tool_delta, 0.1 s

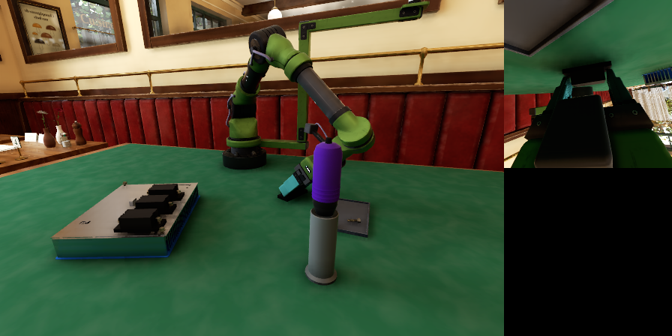R 104 254 610, -46 70 54, -76 0 -65, 68. Camera 283, -1 31 95, 100 4 0

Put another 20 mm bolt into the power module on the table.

R497501489
